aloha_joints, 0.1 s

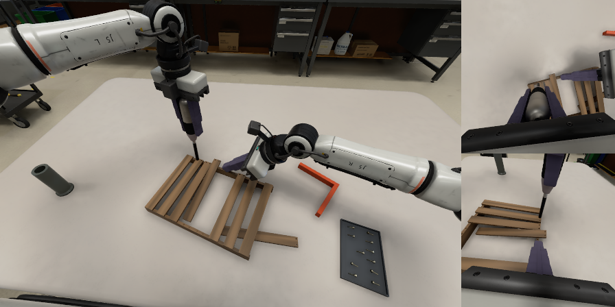R joints 67 29 -85 94 -103 42 -11, 508 58 41, 22 65 -72, 95 -31 1, 0. L joints 97 31 -92 78 -83 90 23, 547 164 159, 2 -5 -100, -40 -91 3, 36. Torso joints 303. Base. Head 6 48. Camera 147 8 510, 67 7 -74, 11 -99 0
[1.696, 0.537, -1.610, 1.359, -1.452, 1.573, 0.406, 0.28, 1.169, 0.500, -1.476, 1.637, -1.806, 0.740, -0.188, 0.00, 0.303, 0.000, 0.000, 0.000, 0.111, 0.838]

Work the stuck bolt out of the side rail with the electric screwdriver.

[1.684, 0.560, -1.582, 1.340, -1.409, 1.561, 0.373, 0.00, 1.158, 0.483, -1.492, 1.609, -1.816, 0.745, -0.189, 0.00, 0.302, 0.000, 0.000, 0.000, 0.112, 0.838]
